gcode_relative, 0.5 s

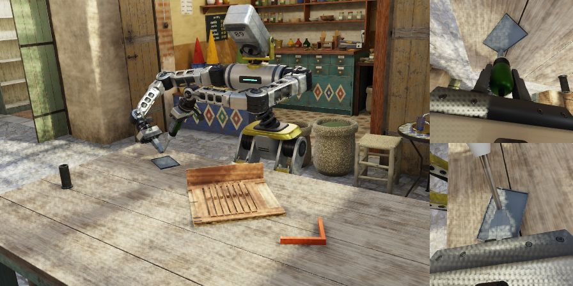R 392 -331 61, 0 70 -71, 100 -1 0, 0. L 391 -229 182, 0 -57 -82, 100 0 0, 35. Base. Camera 1705 1019 677, -75 -59 -30, -60 80 -6

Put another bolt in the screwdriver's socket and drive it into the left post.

T1 G91 G1 X0.0 Y0.0 Z0.0 A0.0 B0.0 C0.0 S0.3
T2 G91 G1 X0.0 Y3.2 Z4.2 A0.0 B0.0 C0.0 S25.7
